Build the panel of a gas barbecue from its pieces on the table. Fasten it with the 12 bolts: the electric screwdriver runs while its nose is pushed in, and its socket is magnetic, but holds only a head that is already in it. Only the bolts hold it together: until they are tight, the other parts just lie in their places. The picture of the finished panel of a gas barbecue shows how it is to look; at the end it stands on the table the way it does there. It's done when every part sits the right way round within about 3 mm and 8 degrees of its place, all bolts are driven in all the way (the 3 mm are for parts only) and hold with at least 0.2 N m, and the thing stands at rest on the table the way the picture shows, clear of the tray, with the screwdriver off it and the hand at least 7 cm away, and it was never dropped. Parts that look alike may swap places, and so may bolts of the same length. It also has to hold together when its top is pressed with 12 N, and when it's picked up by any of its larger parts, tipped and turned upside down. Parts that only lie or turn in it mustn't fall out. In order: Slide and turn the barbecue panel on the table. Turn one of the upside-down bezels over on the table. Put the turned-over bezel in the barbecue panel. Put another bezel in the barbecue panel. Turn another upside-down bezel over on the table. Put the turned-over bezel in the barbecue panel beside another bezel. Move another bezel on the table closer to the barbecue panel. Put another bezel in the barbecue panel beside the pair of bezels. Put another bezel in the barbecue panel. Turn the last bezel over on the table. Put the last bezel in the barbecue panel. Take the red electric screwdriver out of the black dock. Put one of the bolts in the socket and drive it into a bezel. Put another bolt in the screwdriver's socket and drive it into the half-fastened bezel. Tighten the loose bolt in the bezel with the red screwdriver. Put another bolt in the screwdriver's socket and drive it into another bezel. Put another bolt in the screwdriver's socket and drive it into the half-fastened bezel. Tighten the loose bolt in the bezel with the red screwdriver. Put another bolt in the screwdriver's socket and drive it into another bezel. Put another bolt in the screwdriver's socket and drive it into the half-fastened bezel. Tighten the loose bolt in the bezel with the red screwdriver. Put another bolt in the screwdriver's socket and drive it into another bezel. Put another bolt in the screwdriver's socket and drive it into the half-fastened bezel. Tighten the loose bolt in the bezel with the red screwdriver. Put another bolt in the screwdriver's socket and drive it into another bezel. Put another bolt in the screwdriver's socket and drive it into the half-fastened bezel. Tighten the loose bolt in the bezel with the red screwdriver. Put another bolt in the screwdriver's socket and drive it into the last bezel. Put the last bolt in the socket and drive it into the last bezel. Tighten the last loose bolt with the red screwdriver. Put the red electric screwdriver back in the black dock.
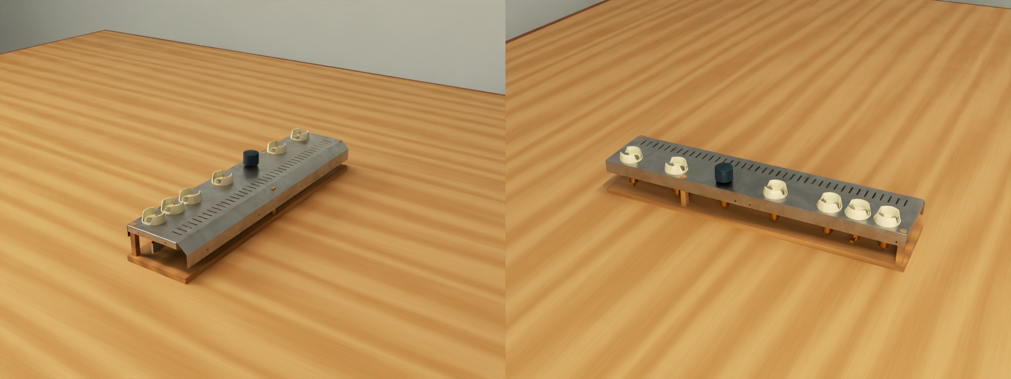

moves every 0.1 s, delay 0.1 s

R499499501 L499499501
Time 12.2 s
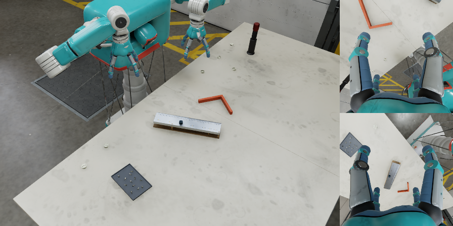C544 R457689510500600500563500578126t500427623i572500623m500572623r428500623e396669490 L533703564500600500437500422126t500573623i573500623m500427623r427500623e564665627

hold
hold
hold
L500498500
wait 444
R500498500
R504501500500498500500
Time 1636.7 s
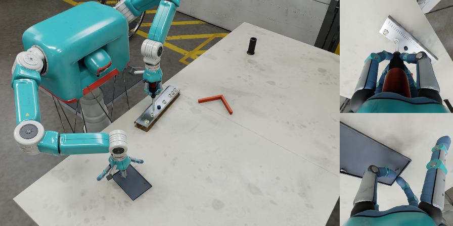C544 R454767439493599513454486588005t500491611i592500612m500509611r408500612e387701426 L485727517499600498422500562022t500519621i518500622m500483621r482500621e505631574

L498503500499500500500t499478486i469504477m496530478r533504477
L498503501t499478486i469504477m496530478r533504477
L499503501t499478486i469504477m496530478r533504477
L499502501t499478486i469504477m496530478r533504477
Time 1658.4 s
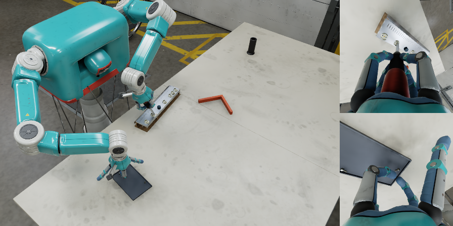C544 R454767439493599513454486588005t500491611i592500612m500509611r408500612e387701426 L479736506519593532421495562022t500519621i518500622m500483621r482500621e494651547

L499493501499500500500t499478486i469503478m496530478r532503477
L500491502497500501500t499478486i469503478m496530479r532503478
L502491504495500503500t499478486i469503478m496530479r532503478
L505491507491500506500t499478486i469503478m496530479r532503478e517487520
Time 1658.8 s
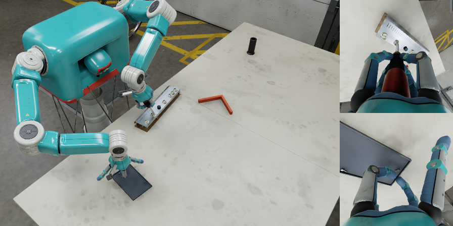C544 R454767439493599513454486588005t500491611i592500612m500509611r408500612e387701426 L479734506519593531421495562022t500519621i518500622m500483621r482500621e495650548

L506492510488500507500t499478486i469503478m496530479r532503478
L506492512487500508500t499478486i469503478m496530479r532503478
L505494512487500508500i469503478m496530479r532503478
L505495512488500508500i469503478m496530479r532503478
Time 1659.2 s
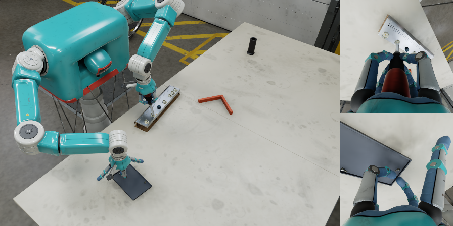C544 R454767439493599513454486588005t500491611i592500612m500509611r408500612e387701426 L481731510509598515422498562022t500519621i518500622m500483621r482500621e504644559

L504496511489500507500i469503478m496530479r532503478
L503497508492500505500i469503478m496530479r532503478
L502498505495500503500i469503478m496530479r532503478
Lt499478486i469503478m496530478r532503477
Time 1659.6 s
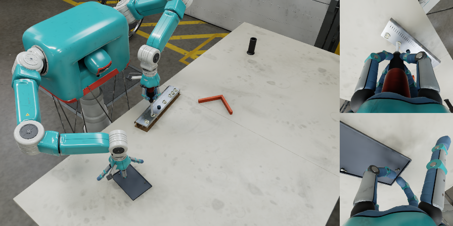C544 R454767439493599513454486588005t500491611i592500612m500509611r408500612e387701426 L483730514499600499422500563022t500519621i518500622m500483621r482500621e513643571

L499498501t499478486i469503478m496530478r532503477
Lt499478486i469503478m496530479r532503478
Lt499478486i469503478m496530479r532503478
Lt499478486i469503478m496530479r532503478
Li469503478m496530479r532503478
Li469503478m496530479r532503478
Li469503478m496530479r532503478
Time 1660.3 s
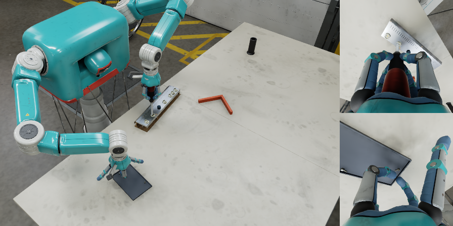C544 R454767439493599513454486588005t500491611i592500612m500509611r408500612e387701426 L483731514498600497422500563022t500519621i518500622m500483621r482500621e514643573

Li469503478m496530479r532503478
Li469503478m496530479r532503478
Li469503478m496530479r532503478
Li469503478m496530479r532503478
Li469503478m496530479r532503478
Li469503478m496530479r532503478
Li469503478m496530479r532503478
Li469503478m496530479r532503478
Li469503478m496530479r532503478
Li469503478m496530479r532503478
Li469503478m496530479r532503478
Li469503478m496530479r532503478
Li469503478m496530479r532503478
Li469503478m496530479r532503478
Li469503478m496530479r532503478
Li469503478m496530479r532503478
Li469503478m496530479r532503478
Li469503478m496530479r532503478
Li469503478m496530479r532503478
Li469503478m496530479r532503478
Li469503478m496530479r532503478
Li469503478m496530479r532503478
Li469503478m496530479r532503478
Li469503478m496530479r532503478
Li469503478m496530479r532503478
Lt499478486i469503477m496530478r532503477
Lt499478486i469503477m496530478r532503477
Li469503478m496530479r532503478
Li469503478m496530479r532503478
Li469503478m496530479r532503478
Li469503478m496530479r532503478
Li469503478m496530479r532503478
Lt499478486i469503477m496530478r532503477
Lt499478486i469503477m496530478r532503477
Li469503478m496530479r532503478
Li469503478m496530479r532503478
Li469503478m496530479r532503478
Li469503478m496530479r532503478
Li469503478m496530479r532503478
Lt499478486i469503477m496530478r532503477
Lt499478486i469503477m496530478r532503477
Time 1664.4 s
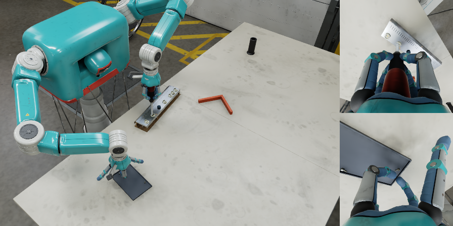C544 R454767439493599513454486588005t500491611i592500612m500509611r408500612e387701426 L483731514498600497422500563022t500519621i518500622m500483621r482500621e513643573

Li469503478m496530479r532503478
Li469503478m496530479r532503478
Li469503478m496530479r532503478
L500498501i469503478m496530479r532503478
L500499502499500500500t499478486i469503477m496530478r532503477
L500500502t499478486i469503477m496530478r532503477
Li469503478m496530479r532503478
L500499500i469503478m496530479r532503478
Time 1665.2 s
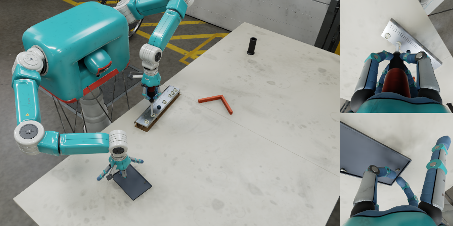C544 R454767439493599513454486588005t500491611i592500612m500509611r408500612e387701426 L483731514498600496422501563022t500519621i518500622m500483621r482500621e514644573

L500500500i469503478m496530479r532503478
L499500500i469503478m496530479r532503478
L499500501t499478486i469503477m496530478r532503477
L499500501t499478486i469503477m496530478r532503477
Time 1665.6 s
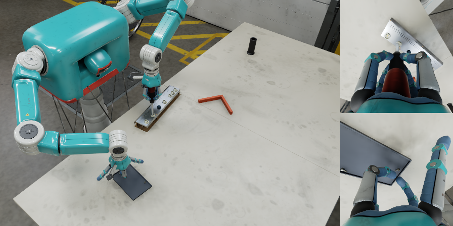C544 R454767439493599513454486588005t500491611i592500612m500509611r408500612e387701426 L484732514498600496422501563022t500519621i518500622m500483621r482500621e514644573

L499500501i469503478m496530479r532503478
Li469503478m496530479r532503478
Li469503478m496530479r532503478
Li469503478m496530479r532503478
Li469503478m496530479r532503478
Li469503478m496530479r532503478
Li469503478m496530479r532503478
Li469503478m496530479r532503478
Li469503478m496530479r532503478
Li469503478m496530479r532503478
Li469503478m496530479r532503478
Li469503478m496530479r532503478
Li469503478m496530479r532502478
Li469503478m496530479r532502478
Li469503478m496530479r532502478
Li469503478m496530479r532502478
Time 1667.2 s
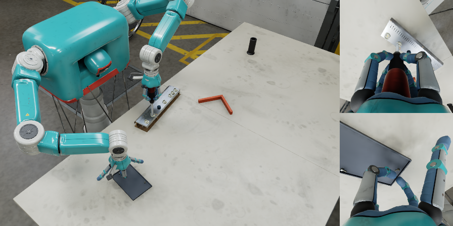C544 R454767439493599513454486588005t500491611i592500612m500509611r408500612e387701426 L484732514498600496422501563022t500519621i518500622m500483621r482500621e514644573

Li469503478m496530479r532502478
Li469503478m496530479r532502478
Li469503478m496530479r532502478
Li469503478m496530479r532502478
Li469503478m496530479r532502478
Li469503478m496530479r532502478
Li469503478m496530479r532502478
Li469503478m496530479r532502478
Li469502478m496530479r532502478
Li469502478m496530479r532502478
Li469502478m496530479r532502478
Li469502478m496530479r532502478
Li469502478m496530479r532502478
Li469502478m496530479r532502478
Li469502478m496530479r532502478
Li469502478m496530479r532502478
Li469502478m496530479r532502478
Li469502478m496530479r532502478
Li469502478m496530479r532502478
Li469502478m496530479r532502478
Li469502478m496530479r532502478
Li469502478m496530479r532502478
Li469502478m496530479r532502478
Li469502478m496530479r532502478
Li469502478m496530479r532502478
Li469502478m496530479r532502478
Li469502478m496530479r532502478
Li469502478m496530479r532502478
Li469502478m496530479r532502478
Li469502478m496530479r532502478
Li469502478m496530479r532502478
L499499501i469502478m496530479r532502478
L498499502i469502478m496530479r532502478
L498499503i469502478m496530479r532502478
Li469502478m496530479r532502478
Li469502478m496530479r532502478
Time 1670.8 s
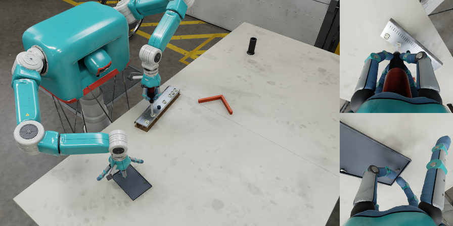C544 R454767439493599513454486588005t500491611i592500612m500509611r408500612e387701426 L483732515498600496422501563022t500519621i518500622m500483621r482500621e514644573

Li469502478m496530479r532502478
L500499500i469502478m496530479r532502478
L500499499i469502478m496530479r532502478
L500499499i469502478m496530479r532502478
Li469502478m496530479r532502478
Li469502478m496530479r532502478
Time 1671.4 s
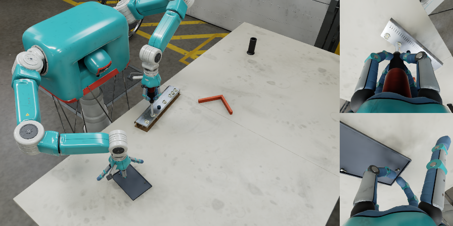C544 R454767439493599513454486588005t500491611i592500612m500509611r408500612e387701426 L483732514498600496422501563022t500519621i518500622m500483621r482500621e514644573

Li469502478m496530479r532502478
Li469502478m496530479r532502478
Li469502478m496530479r532502478
Li469502478m496530479r532502478
Li469502478m496530479r532502478
Lt499478486i469502478m496530479r532502477
Lt499478486i469502478m496530479r532502477
Li469502478m496530479r532502478
Li469502478m496530479r532502478
Lt499478486i469502478m496530479r532502477
Lt499478486i469502478m496530479r532502477
Lt499478486i469502478m496530479r532502477
Lt499478486i469502478m496530479r532502477
Lt499478486i469502478m496530479r532502477
Lt499478486i469502478m496530479r532502477
Lt499478486i469502478m496530479r532502477
Lt499478486i469502478m496530479r532502477
Lt499478486i469502478m496530479r532502477
Lt499478486i469502478m496530479r532502477
Lt499478486i469502478m496530479r532502477
Lt499478486i469502478m496530479r532502477
Lt499478486i469502478m496530479r532502477
Lt499478486i469502478m496530479r532502477
Lt499478486i469502478m496530479r532502477
Lt499478486i469502478m496530479r532502477
Lt499478486i469502478m496530479r532502477
Lt499478486i469502478m496530479r532502477
Lt499478486i469502478m496530479r532502477
Lt499478486i469502478m496530479r532502477
Lt499478486i469502478m496530479r532502477
Lt499478486i469502478m496530479r532502477
Lt499478486i469502478m496530479r532502477
Lt499478486i469502478m496530479r532502477
Lt499478486i469502478m496530479r532502477
Lt499478486i469502478m496530479r532502477
Lt499478486i469502478m496530479r532502477
Lt499478486i469502478m496530479r532502477
Lt499478486i469502478m496530479r532502477
Lt499478486i469502478m496530479r532502477
Lt499478486i469502478m496530479r532502477
Lt499478486i469502478m496530479r532502477
Lt499478486i469502478m496530479r532502477
Lt499478486i469502478m496530479r532502477
L499499501t499478486i469502478m496530479r532502477
L499498502t499478486i469502478m496530479r532502477
L499498503t499478486i469502478m496530479r532502477
Lt499478486i469502478m496530479r532502477
L500497501t499478486i469502478m496530479r532502477
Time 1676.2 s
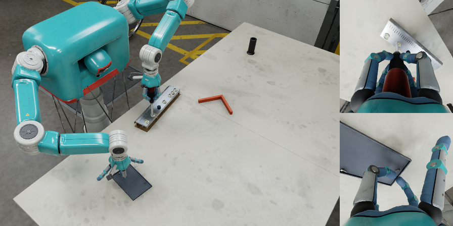C544 R454767439493599513454486588005t500491611i592500612m500509611r408500612e387701426 L483732515498600496422501563022t500519621i518500622m500483621r482500621e514644573

Lt499478486i469502478m496530479r532502477
Lt499478486i469502478m496530479r532502477
L499498498t499478486i469502478m496530479r532502477
Lt499478486i469502478m496530479r532502477
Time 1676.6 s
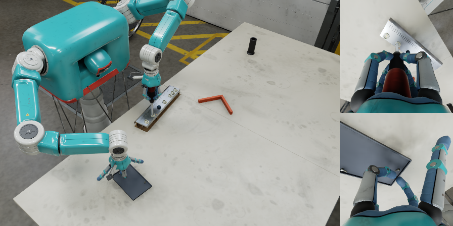C544 R454767439493599513454486588005t500491611i592500612m500509611r408500612e387701426 L484732515498600496422501563022t500519621i518500622m500483621r482500621e514644573

Lt499478486i469502478m496530479r532502477
Lt499478486i469502478m496530479r532502477
Lt499478486i469502478m496530479r532502477
Lt499478486i469502478m496530479r532502477
